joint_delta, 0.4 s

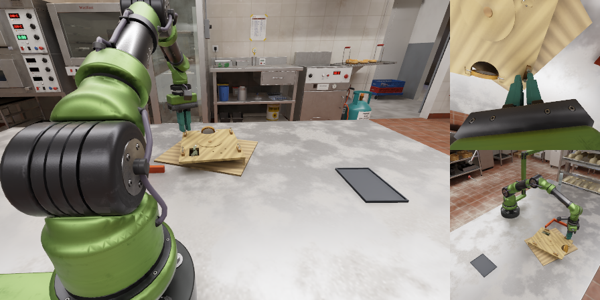R joints 1 54 2 59 -25 79 -54, 563 5 63, 0 0 -100, -54 84 0, 12. Camera -174 -122 314, 90 -2 -43, -3 -100 -1

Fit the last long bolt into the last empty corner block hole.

R520499540496462508305500
